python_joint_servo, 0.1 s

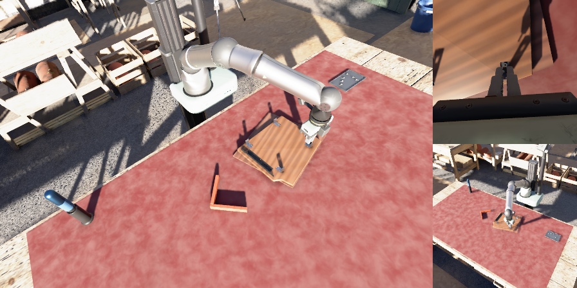R joints 6 58 36 62 -29 76 -153, 669 127 53, -12 0 -99, 0 100 0, 6. Torso joints 403. Base. Camera 1001 -423 808, -57 27 -77, 58 80 -15
arm.servo_j([0.113, 1.005, 0.633, 1.084, -0.507, 1.322, -2.676])
arm.gripper.move(0.006)
torso.move(0.403)
base.move(0.000, 0.000, 0.000)

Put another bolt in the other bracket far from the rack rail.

arm.servo_j([0.112, 1.014, 0.630, 1.091, -0.510, 1.307, -2.673])
arm.gripper.move(0.004)
